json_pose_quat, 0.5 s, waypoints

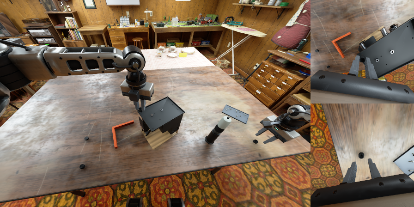R 371 -567 45, 0 0 -100, 97 26 0, 34. L 424 65 226, 0 1 -100, -26 -97 -1, 17. Base. Head 0 46. Camera 121 0 562, 70 0 -72, 0 -100 0
{"right": {"position": [0.371, -0.567, 0.045], "rotation": [0.002, 0.608, 0.794, 0.002], "gripper": 0.034}, "left": {"position": [0.424, 0.065, 0.226], "rotation": [0.003, -0.992, 0.130, 0.003], "gripper": 0.017}, "base": [0.000, 0.000, 0.000], "head": [0.000, 0.801]}

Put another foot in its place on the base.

{"right": {"position": [0.367, -0.554, 0.023]}, "left": {"position": [0.426, 0.064, 0.212], "rotation": [0.003, -0.992, 0.130, 0.002], "gripper": 0.011}}
